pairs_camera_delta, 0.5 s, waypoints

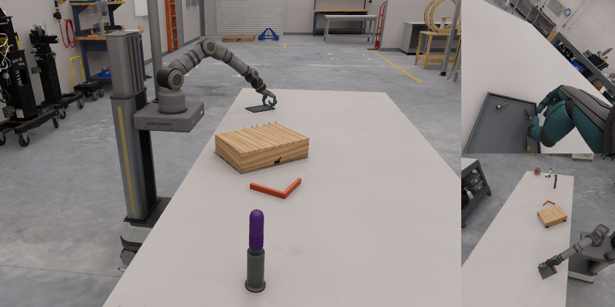R 226 -271 2113, 1 88 47, 100 3 -9, 2, tips 14 29 91, 15 50 92, 6 37 62. Base. Camera 607, -1 -92 -40

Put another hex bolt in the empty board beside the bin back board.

position x=+2 y=+10 z=+11 rotation rx=+0.0 ry=-0.9 rz=-0.5 grip=+1 thumb thumb_x=+0 thumb_y=+0 thumb_z=+0 index index_x=+0 index_y=+0 index_z=+0 middle middle_x=+0 middle_y=+0 middle_z=+0 | base forward=+0 left=+0 turn_left=+0.0
